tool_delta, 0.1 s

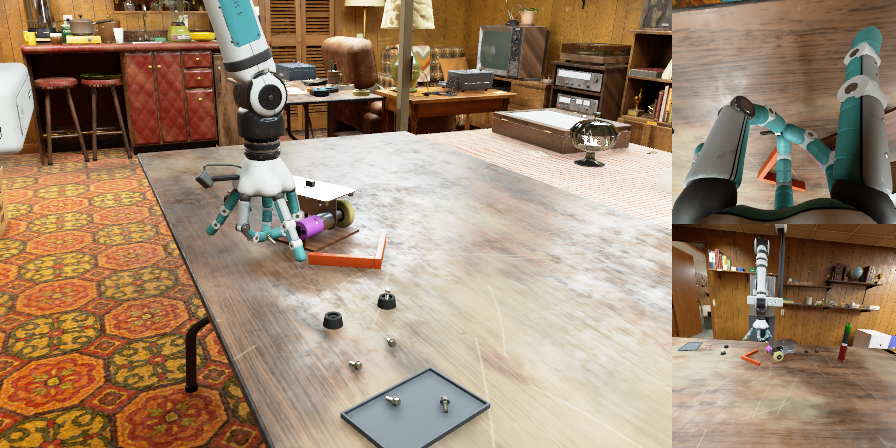R -121 381 953, 0 100 0, 58 0 81, 4, tips 0 -11 132, 102 -33 139, 5 4 131, -7 10 133, -106 -34 136. Base. Camera 437, 0 35 94, 100 0 0

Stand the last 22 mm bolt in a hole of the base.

R501500500500500473497t500501499i504499497m499501500r501499498l500500500 B500500500
